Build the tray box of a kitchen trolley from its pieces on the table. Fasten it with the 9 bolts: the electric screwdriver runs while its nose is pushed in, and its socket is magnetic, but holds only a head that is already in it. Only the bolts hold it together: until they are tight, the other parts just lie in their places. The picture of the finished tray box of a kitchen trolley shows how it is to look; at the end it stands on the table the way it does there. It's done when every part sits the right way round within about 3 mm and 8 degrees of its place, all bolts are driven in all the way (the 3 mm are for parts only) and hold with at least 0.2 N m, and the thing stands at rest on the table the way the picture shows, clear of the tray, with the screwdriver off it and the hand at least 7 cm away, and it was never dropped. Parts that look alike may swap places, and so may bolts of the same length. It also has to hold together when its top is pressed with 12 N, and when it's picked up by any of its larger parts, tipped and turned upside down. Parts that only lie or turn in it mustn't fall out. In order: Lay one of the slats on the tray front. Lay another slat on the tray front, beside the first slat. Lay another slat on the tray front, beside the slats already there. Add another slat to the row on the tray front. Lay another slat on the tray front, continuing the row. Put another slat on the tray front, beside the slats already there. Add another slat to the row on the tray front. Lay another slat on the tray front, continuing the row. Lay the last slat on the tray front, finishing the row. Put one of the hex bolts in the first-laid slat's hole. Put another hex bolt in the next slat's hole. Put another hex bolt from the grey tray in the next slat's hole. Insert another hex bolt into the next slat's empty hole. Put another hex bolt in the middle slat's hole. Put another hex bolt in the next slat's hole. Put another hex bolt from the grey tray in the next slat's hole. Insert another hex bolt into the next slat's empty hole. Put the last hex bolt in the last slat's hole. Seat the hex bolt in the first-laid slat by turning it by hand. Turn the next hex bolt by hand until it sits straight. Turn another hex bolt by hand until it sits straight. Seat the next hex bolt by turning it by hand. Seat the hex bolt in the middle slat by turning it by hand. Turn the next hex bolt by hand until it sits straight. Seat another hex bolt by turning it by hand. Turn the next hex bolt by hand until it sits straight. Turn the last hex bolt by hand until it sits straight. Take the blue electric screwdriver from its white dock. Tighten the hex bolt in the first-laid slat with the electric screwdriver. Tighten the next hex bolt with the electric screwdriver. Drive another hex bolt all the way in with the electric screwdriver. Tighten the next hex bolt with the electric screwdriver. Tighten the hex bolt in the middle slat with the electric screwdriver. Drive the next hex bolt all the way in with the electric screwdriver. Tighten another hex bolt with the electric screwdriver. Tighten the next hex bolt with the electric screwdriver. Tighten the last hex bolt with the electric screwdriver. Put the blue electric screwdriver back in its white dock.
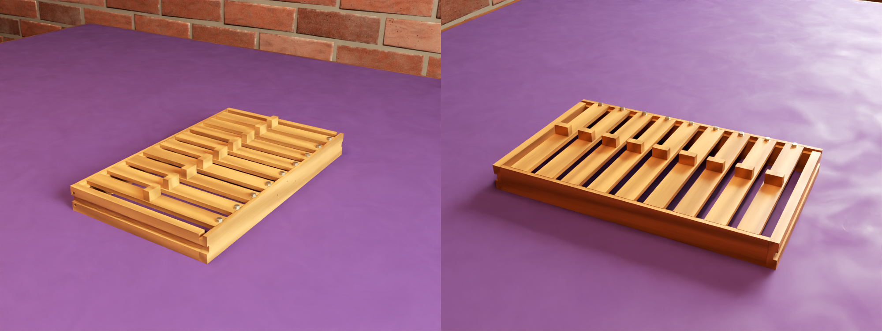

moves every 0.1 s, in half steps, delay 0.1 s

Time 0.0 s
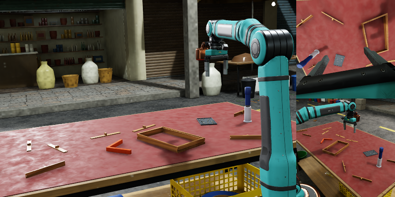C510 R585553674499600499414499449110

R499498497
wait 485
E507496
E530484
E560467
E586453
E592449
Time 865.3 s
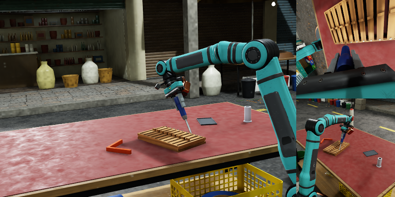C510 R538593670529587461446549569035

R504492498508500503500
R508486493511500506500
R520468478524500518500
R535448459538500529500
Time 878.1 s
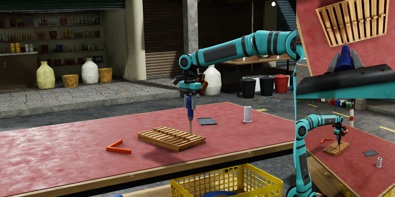C510 R548591657498600501438498578035

hold
hold
hold
hold
hold
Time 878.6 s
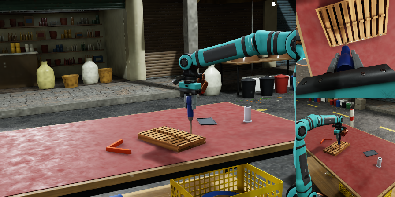C510 R548591657498600501438498579035

hold
hold
hold
hold
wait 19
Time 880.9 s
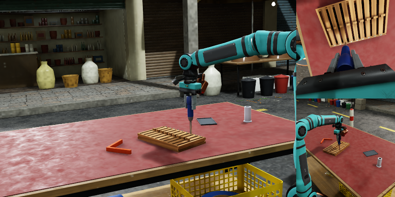C510 R548591657498600501438498579035

hold
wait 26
R500504500
R499498502498502499500
R496494505497502498500
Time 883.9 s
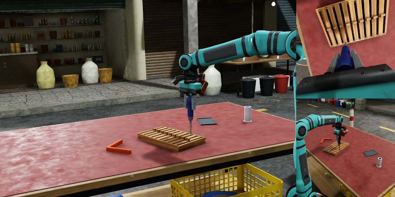C510 R548591657499600501438498579035

R493494509492500494500
R489498514488500493500
R486500517486500492500
R486500517487500490500
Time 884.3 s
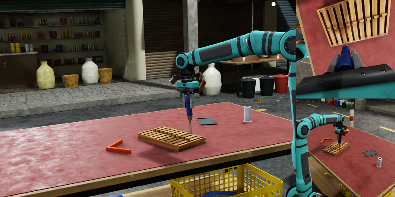C510 R546590659503600495439506579035

R486500517487500490500
R485502519487500490500
R487502520486500492500
R487504520487500490500
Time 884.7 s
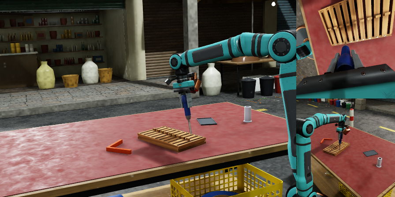C510 R544590662510599486439517578035

R487504520487500490500
R485504519487500490500
R485506519487500490500
R485506519487500490500
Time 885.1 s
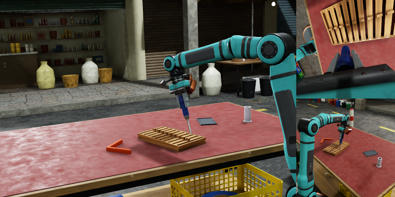C510 R541591666519595475441531575035

R485506519487500490500
R486506517487502490500
R489506514491502493500
R491504511492500494500
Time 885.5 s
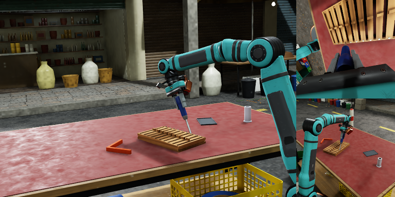C510 R538593669526591466444543571035

R495498506494500498500
R499492502
R505486497500500503500
R508480493506500505500
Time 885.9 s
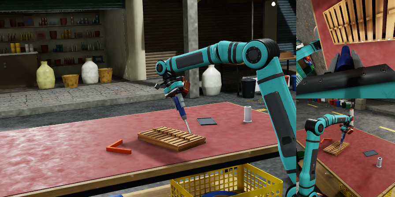C510 R537593670528589463445546570035

R511472489514500511500
R515466484525500520500
R519464479535500527500
R520466478540500534500
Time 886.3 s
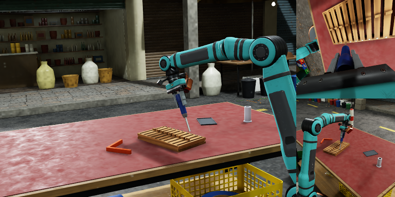C510 R539589668520594473442534574035

R520480478540502534500
R519490479537502531500
R514498485527500521500
R507498490
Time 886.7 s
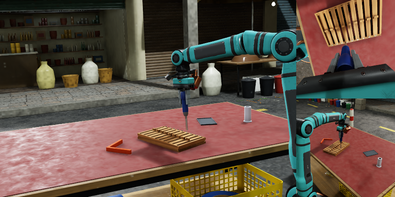C510 R542586664501600495439504579035

R502498497
hold
hold
hold
hold
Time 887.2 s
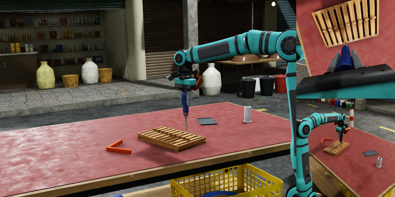C510 R543587664499600499439500579035

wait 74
R503498500
R503504500
R503508500
R503512500
R503512500
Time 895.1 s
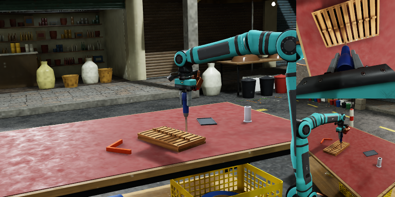C510 R543587664499600499439500579035

R501512498
R501512498
hold
R501504498
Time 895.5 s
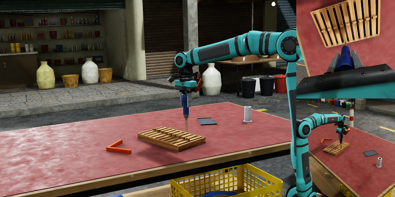C510 R543589664499600499439500579035

hold
R501504498
hold
hold
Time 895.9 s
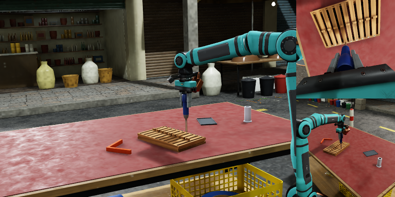C510 R543590664499600499439500579035

hold
hold
R501506498
hold
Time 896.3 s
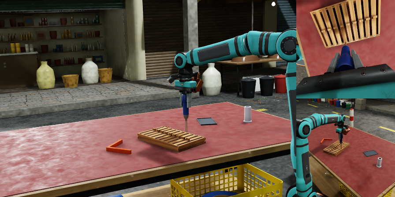C510 R543590664499600499439500579035

hold
hold
hold
hold
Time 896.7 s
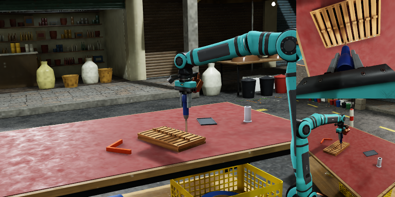C510 R543590664499600499439500579035

hold
hold
R503506500
hold
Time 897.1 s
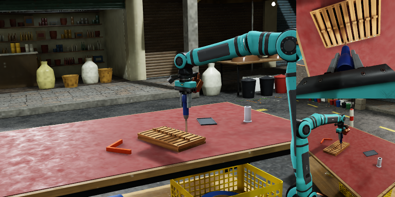C510 R543590664499600499439500579035

hold
R501504498
hold
hold
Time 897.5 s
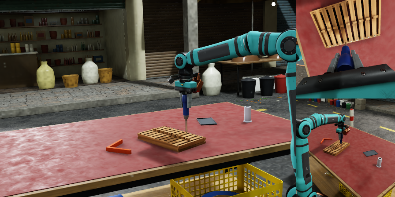C510 R543590664498600499439500579035

hold
hold
R501506498
hold
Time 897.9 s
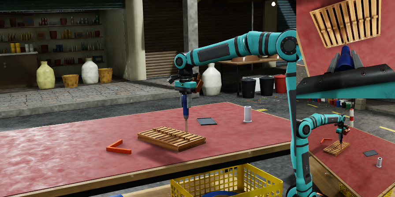C510 R543590664499600499439500579035

hold
hold
hold
hold
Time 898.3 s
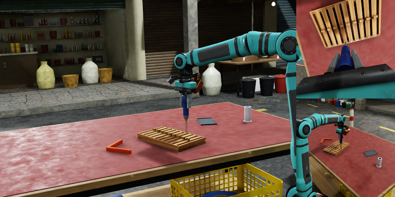C510 R543591664499600499439500579035

hold
hold
hold
R503506500
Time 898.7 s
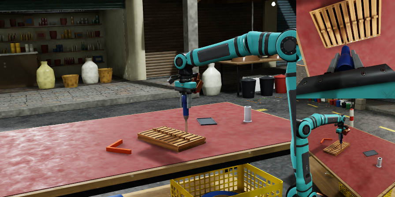C510 R543591664499600499438500579035

hold
R503504500
hold
R501504498
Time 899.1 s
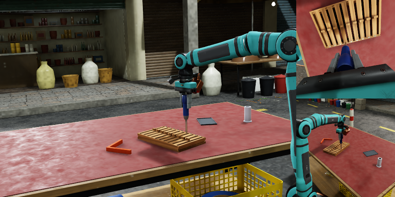C510 R543591664498600499438500579035

hold
hold
hold
hold
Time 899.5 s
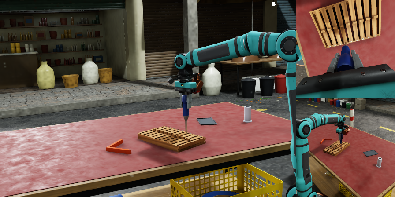C510 R543591664499600499439500579035

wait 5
R500502500
R500498503497500498500
R498494506495500496500
R493496512491500493500
R489500514487502490500
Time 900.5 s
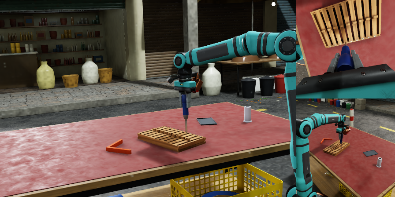C510 R542590665500600497438503579035

R486500517486502489500
R485502519486500489500
R485502519487500490500
R485502519487500490500
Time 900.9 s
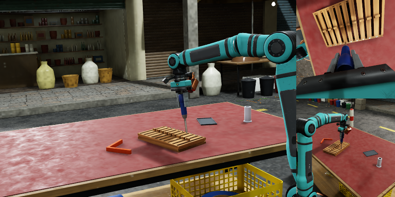C510 R540590668508599487439516578035

R485502519489500491500
R487502520487500490500
R487504520487500490500
R487506520487500490500
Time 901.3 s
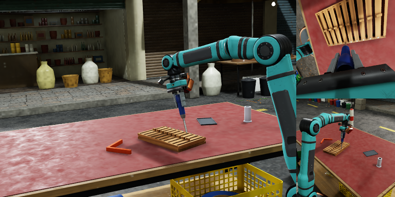C510 R537591671516596478441527576035

R486506517487500490500
R486506517487502490500
R488506519487502490500
R489506517486502492500
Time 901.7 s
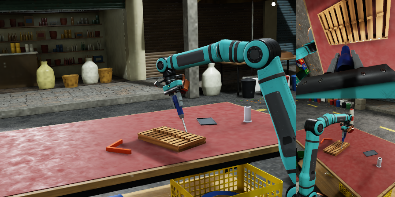C510 R535592674523592469444539573035

R492506514489500494500
R494502511492500494500
R496498505
R500492500498500499500
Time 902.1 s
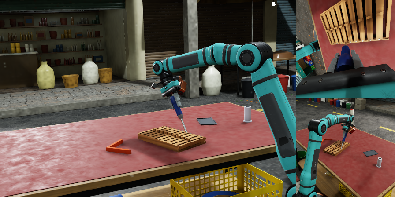C510 R533593677528588462446547570035

R504484495503500502500
R509476492507500508500
R513468487517500513500
R516464482529500522500
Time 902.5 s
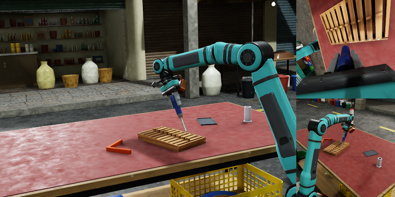C510 R533591676526590464445544571035

R518462476540500531500
R518470473544498534500
R518482473543498533500
R517494478536500528500
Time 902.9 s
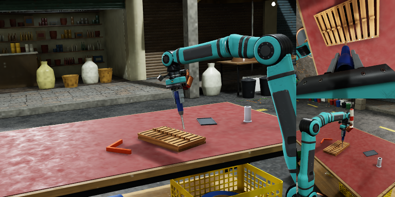C510 R536587673512598483440521577035

R512498484522500517500
R506498492
hold
hold
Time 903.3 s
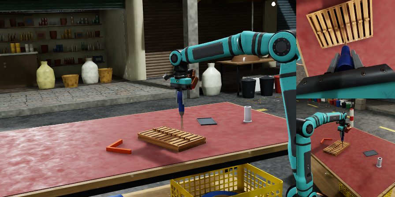C510 R538586670499600499439500579035

hold
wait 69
R503496500
R503502500
R504508501
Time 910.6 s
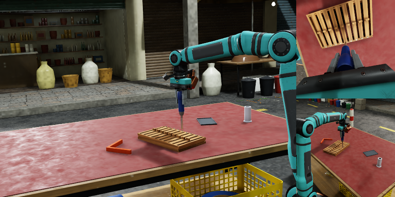C510 R538587670499600499439500579035

R503512500
R503512500
R503512500
R503512500
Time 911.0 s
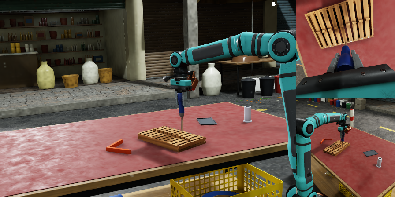C510 R538589670499600499439500579035

R503512500
hold
R501506498
R500504500
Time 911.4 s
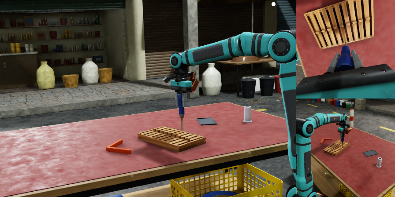C510 R538590670499600499439500579035

hold
hold
hold
hold
